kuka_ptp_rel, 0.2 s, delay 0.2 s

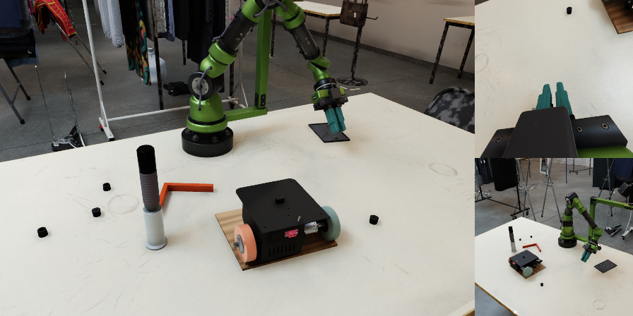R joints -41 29 39 119 -97 76 116, 245 328 99, 68 -9 -72, -14 -99 -2, 12. Camera 999 -427 557, -77 42 -49, 47 88 2

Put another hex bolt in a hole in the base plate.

PTP_REL {A1 -5.23, A2 4.36, A3 0.91, A4 0.33, A5 -9.41, A6 4.10, A7 1.32}
